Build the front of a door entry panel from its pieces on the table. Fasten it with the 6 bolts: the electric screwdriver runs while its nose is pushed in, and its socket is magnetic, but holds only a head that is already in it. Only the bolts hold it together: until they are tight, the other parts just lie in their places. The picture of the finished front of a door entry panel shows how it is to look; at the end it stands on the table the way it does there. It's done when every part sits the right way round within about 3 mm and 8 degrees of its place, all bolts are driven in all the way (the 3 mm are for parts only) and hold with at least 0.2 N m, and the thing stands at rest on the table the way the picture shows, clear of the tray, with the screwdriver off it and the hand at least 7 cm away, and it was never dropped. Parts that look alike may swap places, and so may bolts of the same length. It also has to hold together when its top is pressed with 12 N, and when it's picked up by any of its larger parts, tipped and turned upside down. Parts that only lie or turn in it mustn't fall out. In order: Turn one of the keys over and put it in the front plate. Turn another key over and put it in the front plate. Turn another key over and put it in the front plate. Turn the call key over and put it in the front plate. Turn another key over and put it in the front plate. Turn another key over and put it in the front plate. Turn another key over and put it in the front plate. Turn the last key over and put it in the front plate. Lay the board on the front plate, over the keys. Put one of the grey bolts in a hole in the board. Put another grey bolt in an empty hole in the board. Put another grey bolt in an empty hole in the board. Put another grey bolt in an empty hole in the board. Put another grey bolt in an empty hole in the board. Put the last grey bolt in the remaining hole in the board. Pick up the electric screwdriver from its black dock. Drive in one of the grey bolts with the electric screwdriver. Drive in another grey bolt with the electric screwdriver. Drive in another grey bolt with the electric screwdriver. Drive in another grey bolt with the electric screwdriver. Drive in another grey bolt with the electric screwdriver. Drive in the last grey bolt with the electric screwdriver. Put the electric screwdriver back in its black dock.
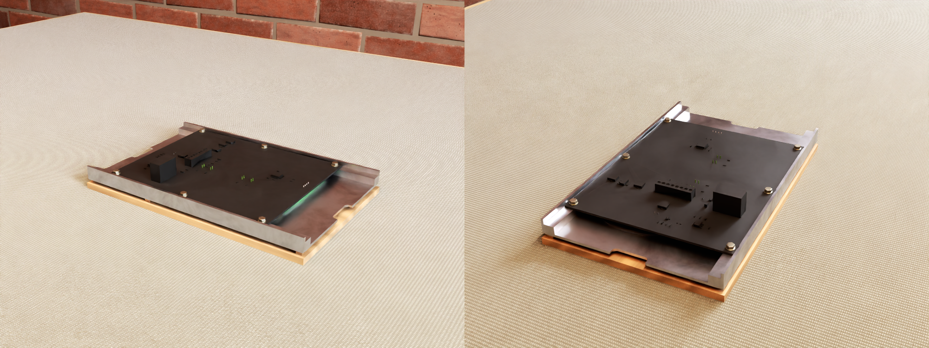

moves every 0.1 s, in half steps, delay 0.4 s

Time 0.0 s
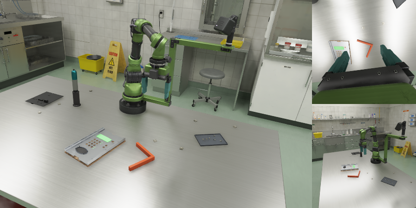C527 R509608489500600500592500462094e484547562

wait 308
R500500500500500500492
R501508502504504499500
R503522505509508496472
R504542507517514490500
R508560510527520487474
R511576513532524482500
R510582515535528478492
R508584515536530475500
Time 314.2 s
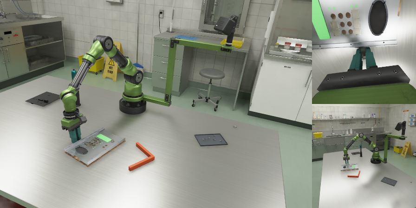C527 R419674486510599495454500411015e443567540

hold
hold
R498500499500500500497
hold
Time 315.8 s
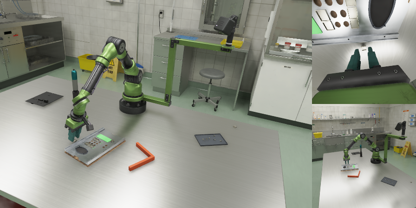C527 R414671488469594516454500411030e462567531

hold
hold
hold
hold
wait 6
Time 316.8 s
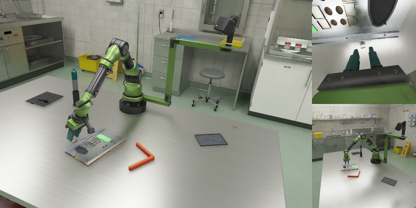C527 R413670489464591519454500411030e464568529

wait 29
R500500500499510498500
R501500498497522495500
R501502496494542492500
R504504495489562489500
R504502495485572486500
R502502494485576488500
R502502494482576491500
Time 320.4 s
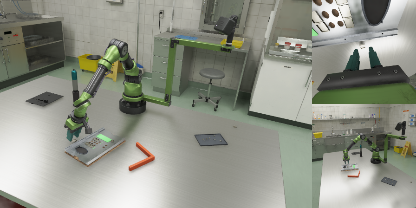C527 R413671488471593522439500421030e462570528

R502502494481576493500
R501502496480576497500
R501504496480574499500e492488514
R501504496481572503500
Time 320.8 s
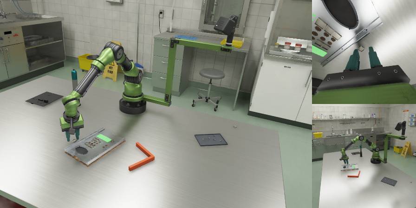C527 R414671487492597521406500466030e457572527

R501504498482568505500
R501506498486550505500
R498510499493530502500
R500512500498514501500
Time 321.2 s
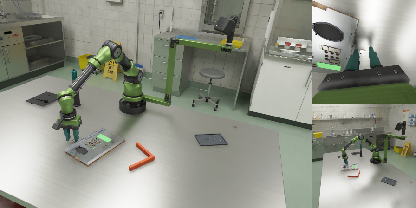C527 R414672486502600507403500523030e456570530

R501510502
R500504500
R500502500500498500497
R500500500
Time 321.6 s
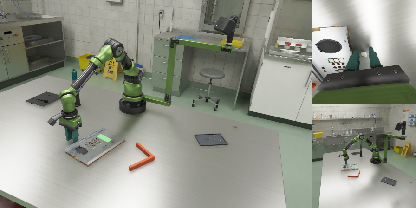C527 R414674486500600501412500548030e457569530

hold
hold
R500500500500500500497
hold
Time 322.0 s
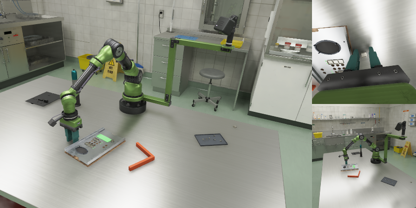C527 R414674486500600500412500547030e457570530

R500500500500500500497
hold
R500500500500500500497
hold
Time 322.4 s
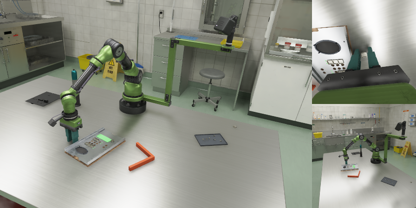C527 R414674486500600500412500547024e457569530

R500500500500500500497
hold
R500500500500500500497
hold
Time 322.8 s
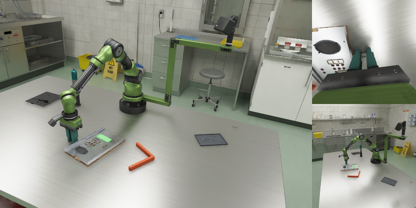C527 R414674486500600500412500547018e457569530

hold
R500494500
R500488500
R502478499500498500500
R506468500500494500500
R517466498500478500500
R530470496500460500500
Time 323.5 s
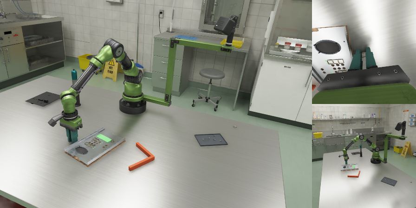C527 R414674486500600500412500547015e457569530

R547476494500444500500
R559482496500430500500
R563488497500422500500
R565494497500418500500
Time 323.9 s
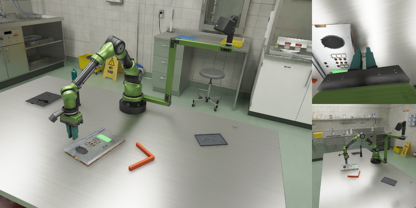C527 R417667485500600500407500537015e460565534

R566500500501418498500e505486518
R566506500502420499500
R560510500500426500500
R554514500500434500500
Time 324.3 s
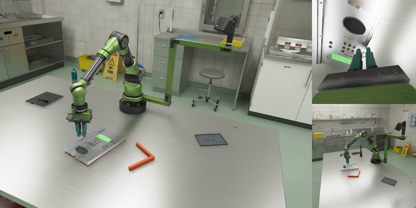C527 R429664485500600500401500483015e464560539

R539518500500450500500
R525522501500470500500
R513522499501486498500
R502516499
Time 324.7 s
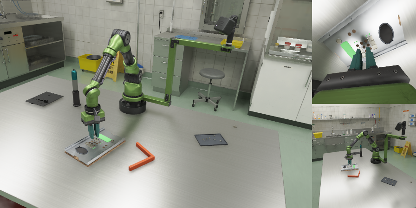C527 R443665485500600500427500431015e465558541

R498508499500500500500
hold
hold
hold
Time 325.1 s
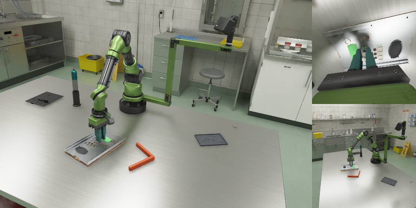C527 R448669484501600501443501418015e465560539

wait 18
R502500501
R502502499500498500500
R503504497
R502506499
R502508501
R499508502
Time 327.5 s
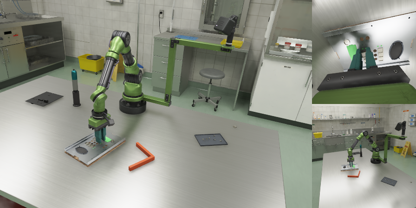C527 R448670484500600501443501418015e465560539

hold
R498504499
R498504499500500500504
hold
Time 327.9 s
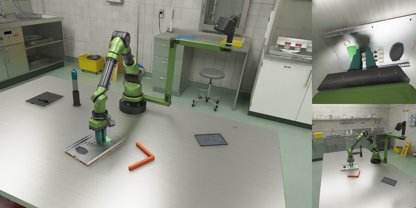C527 R448672484500600501444501417015e465560538

hold
R498500501
R499490502500500500504
R500482500
R500480500500500500506
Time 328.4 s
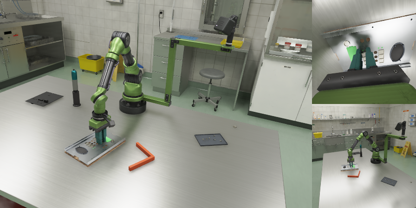C527 R448672484500600501444501417019e465560538

R500482500
R500488500
R501494498
hold
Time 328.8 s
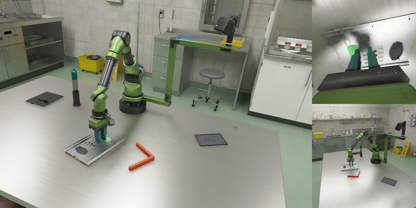C527 R448669484500600500444501417029e465559539

hold
hold
hold
hold
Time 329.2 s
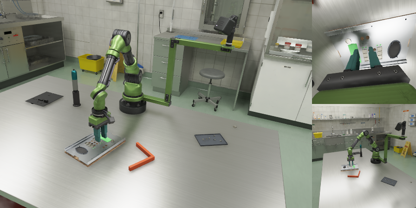C527 R448667484500600501444501417029e465558540

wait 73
R502490501
R503478503498500499505
R517464507497498497500
R536454512496496493514
R558450516494492490500
R575452521492488485500
R587458524490486483500
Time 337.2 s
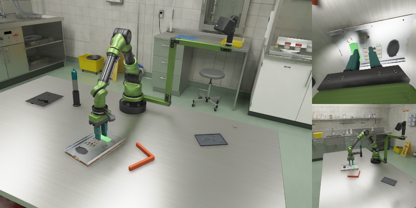C527 R450663485501600499444500417029e466556543

R590466527491486481500
R596474528491486481500
R596480526491486479500
R596484526493486479500
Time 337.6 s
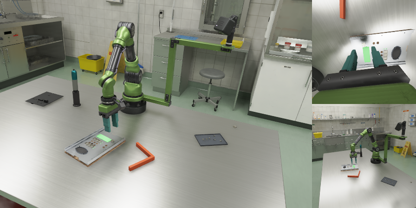C527 R465652489512599493451500413043e470550555

R596488528493486479500
R598490529491484479500
R598494529492484477500
R600496529494486478500
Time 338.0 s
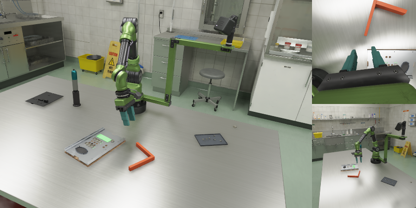C527 R486647495527596489460500408043e474546564

R600498529494486478500
R600500529496484478500
R598502527496484478500
R598502529496486478500
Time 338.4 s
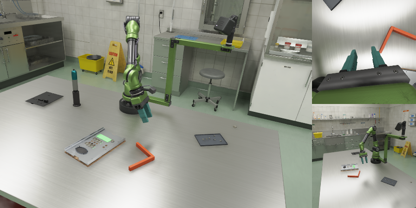C527 R508646502543589487471500404043e476545569

R598500529496486476500
R598502529496486476500
R598502529498486477500
R598500529498484477500e500516448
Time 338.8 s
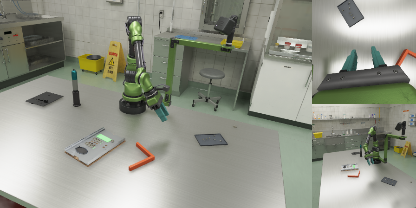C527 R530646508558581490482500402043e478546567

R596498526498484477500
R593496525499486479500
R587494524499488479500
R568496518500490484500
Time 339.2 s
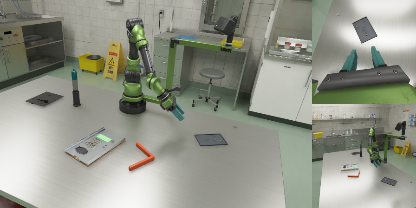C527 R552646515572569496494501400043e479548558

R544498512501494490500
R523498506500498494500
hold
hold
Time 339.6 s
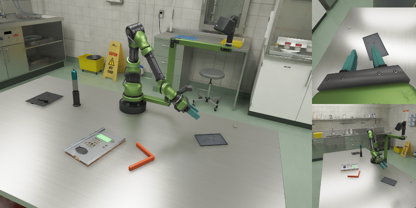C527 R570646520581558503503501400043e481553547

hold
hold
hold
hold
